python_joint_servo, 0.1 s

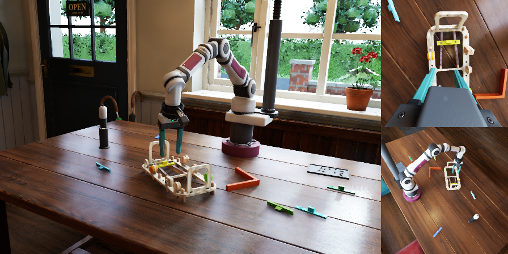R joints 5 51 67 -34 85 102, 468 -80 114, -17 -14 -98, -79 62 5, 46. Camera 1375 488 471, -85 -46 -24, -49 87 3
arm.servo_j([0.091, 0.886, 1.175, -0.597, 1.486, 1.778])
arm.gripper.move(0.046)

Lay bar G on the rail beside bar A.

arm.servo_j([0.035, 0.887, 1.142, -0.592, 1.507, 1.658])
